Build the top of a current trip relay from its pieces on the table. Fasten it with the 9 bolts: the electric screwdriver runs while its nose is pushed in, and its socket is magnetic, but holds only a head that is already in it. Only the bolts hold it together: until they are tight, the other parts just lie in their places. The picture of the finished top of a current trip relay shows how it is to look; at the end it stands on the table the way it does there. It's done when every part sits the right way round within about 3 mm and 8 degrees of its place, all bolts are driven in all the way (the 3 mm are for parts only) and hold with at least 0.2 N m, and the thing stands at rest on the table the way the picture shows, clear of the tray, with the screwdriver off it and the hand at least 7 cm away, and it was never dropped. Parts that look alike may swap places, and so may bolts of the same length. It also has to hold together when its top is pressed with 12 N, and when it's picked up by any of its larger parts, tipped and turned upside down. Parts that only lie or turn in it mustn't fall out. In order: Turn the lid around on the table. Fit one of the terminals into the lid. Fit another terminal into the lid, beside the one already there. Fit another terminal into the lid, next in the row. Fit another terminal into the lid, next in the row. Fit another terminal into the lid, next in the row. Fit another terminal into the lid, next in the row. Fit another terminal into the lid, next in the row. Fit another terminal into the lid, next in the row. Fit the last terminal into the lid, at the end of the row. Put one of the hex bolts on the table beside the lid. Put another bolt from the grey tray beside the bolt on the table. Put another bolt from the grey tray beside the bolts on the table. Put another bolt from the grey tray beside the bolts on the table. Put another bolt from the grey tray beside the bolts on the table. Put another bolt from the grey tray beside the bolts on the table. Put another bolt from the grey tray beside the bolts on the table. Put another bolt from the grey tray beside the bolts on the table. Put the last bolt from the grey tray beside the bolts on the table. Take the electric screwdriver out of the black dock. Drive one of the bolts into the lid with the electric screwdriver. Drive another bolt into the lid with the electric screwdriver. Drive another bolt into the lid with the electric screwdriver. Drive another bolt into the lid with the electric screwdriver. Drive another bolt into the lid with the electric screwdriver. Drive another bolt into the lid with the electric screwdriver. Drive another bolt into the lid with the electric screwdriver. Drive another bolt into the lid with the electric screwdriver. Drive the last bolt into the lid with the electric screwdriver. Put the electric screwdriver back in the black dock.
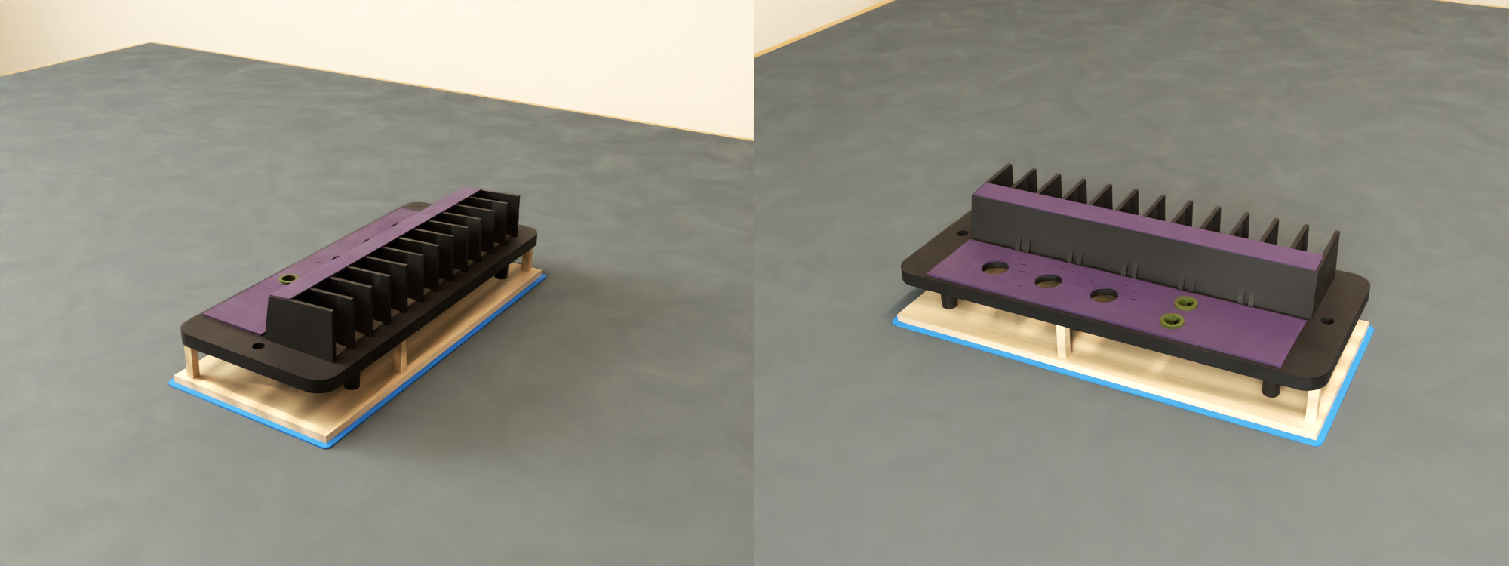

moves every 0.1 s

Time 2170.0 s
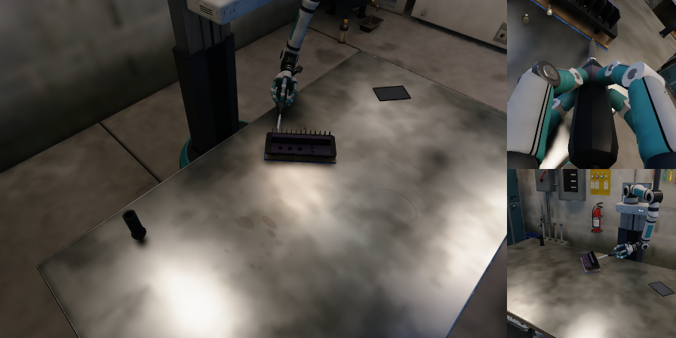C549 R529728542484529406408529524027t500480646i520494646m513519646r486518647l480494646e556610602

Rt501513493
R499498499t501513493
Rt501514493
Rt501514493
Rt501513493
Rt501513493i474518479
Rt501513493
Rt501513493
Rt501513493
Rt501513493
Rt501514493
Rt501514493
Rt501513493
Rt501513493
Rt501513493m480474478
Rt501513493
Rt501514493
Rt501514493
Rt501513493
Rt501513493
Rt501513493
Rt501514493
Rt501514493
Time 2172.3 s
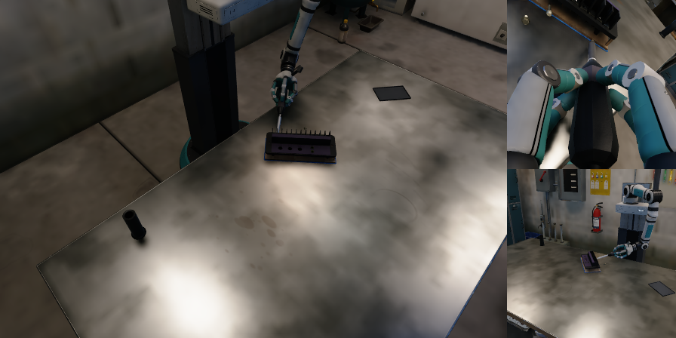C549 R529728542484529406408529525027t500480647i520494646m513519646r486518647l480494646e556610602

R499499498t501514493
R498499497t501513493
Rt501513493i474518480
R498498498t501513493
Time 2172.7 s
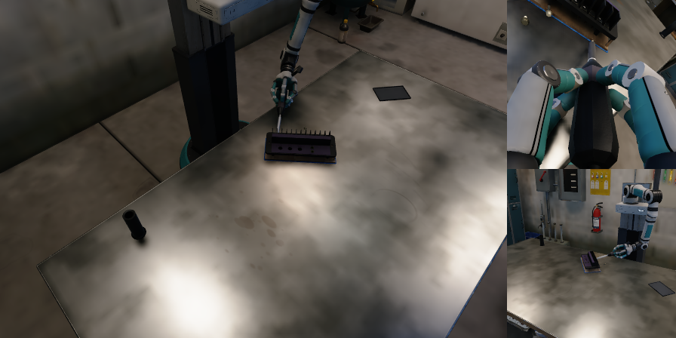C549 R529728541484529406408529524027t500480646i520494646m513519646r486518647l480494646e556610601

R498499497t501513493
R498499497t501514493
Rt501514493
R498499498t501514493
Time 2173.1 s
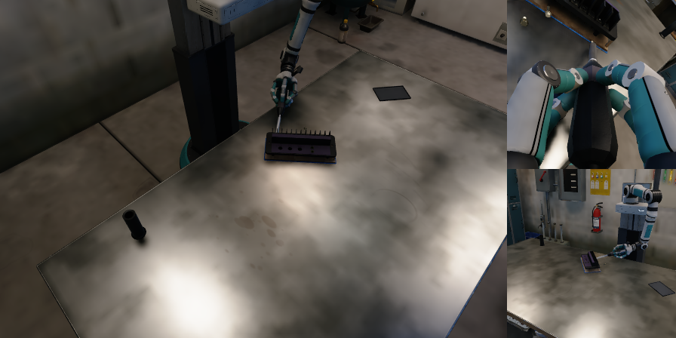C549 R529728541484529406408529525027t500480647i520494646m513519646r486518647l480494646e556609600

Rt501514493
Rt501514493
Rt501513493
Rt501513493
Rt501513493
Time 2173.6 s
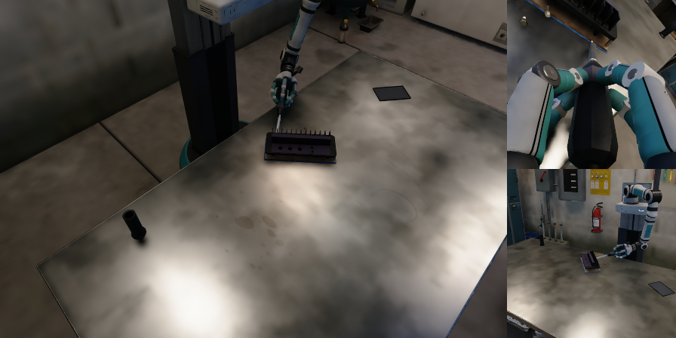C549 R529728541484529406408529525027t500480647i520494646m513519646r486518647l480494646e556609600

Rt501513493
Rt501514493
R499499499t501514493
Rt501514493
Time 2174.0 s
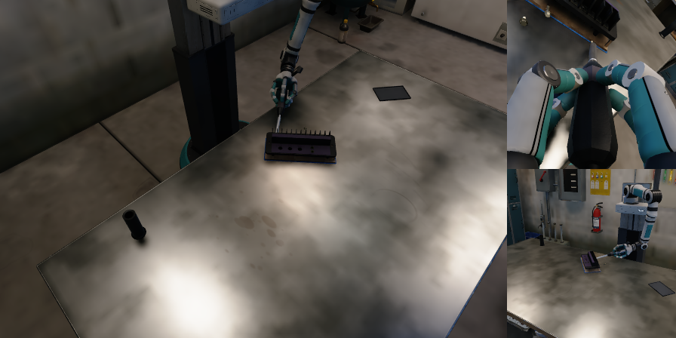C549 R529728541484529406408529525027t500480647i520494646m513519646r486518647l480494646e556609600

Rt501513493
R498498498t501513493m480474479
Rt501513493r527478477
R499498499t501514493
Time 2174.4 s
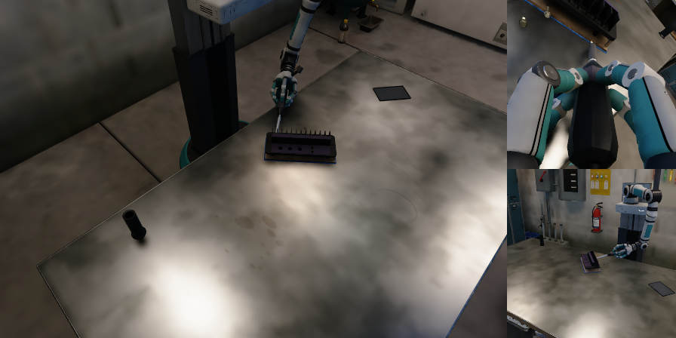C549 R529728541484529406408529525027t500480647i520494646m513519646r486518647l480494646e556609600

Rt501514493
Rt501514493
Rt501513493
Rt501513493
Rt501513493
Rt501513493
Rt501513493
Rt501513493
Rt501514493
Rt501514493
Rt501514493
Rt501513492
Rt501513492m481475479
Rt501513492l523506485
Rt501515492i473518479m479473477r528476475l525506483
Rt501517491i469519474m477470472r529475473l528507481
Rt501518490r529474471l529507480
Rt501517490i470519475m478471474
Rt501517491i470519476r529474472l528507481
Rt501517491m478471475
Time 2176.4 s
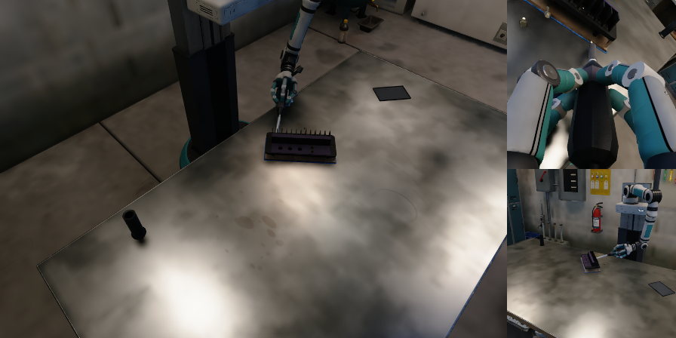C549 R529727541484529406408529525027t500480646i520494646m513518646r487518647l480494646e556609600

Rt501517491
Rt501517491r529475473
Rt501517491l527507482
Rt501516491i471518477m479472476r529475474
Rt501516491
R498498500t501516491i472518477r529476474
R498498501t501516492i472519478m479473477l526506483
R499493502503499499500t501515492r528476475
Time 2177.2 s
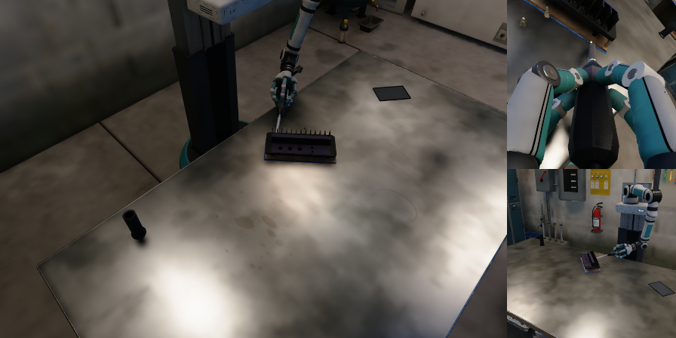C549 R529727541484530406408529525027t500480646i520494646m513518646r487518647l480494646e556609601

R500483502508499498500t501515492
R500477502512500498500t501515492
R498477503514500498500t501515492r528477475
R498480503513500498500t501515492i473518478m479473478l525506484
